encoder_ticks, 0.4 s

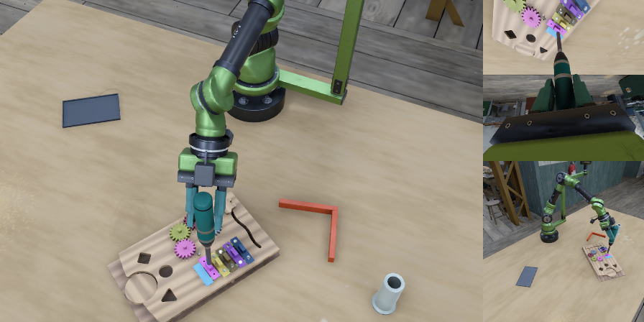R joints -57 25 -55 100 -127 -43 156, 510 129 212, 53 16 -83, -30 95 -1, 37. Camera 936 397 993, -57 -26 -78, -42 91 0
1405,2330,1422,3182,602,1563,3820,37

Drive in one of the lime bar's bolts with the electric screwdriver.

1407,2302,1418,3230,601,1589,3774,0
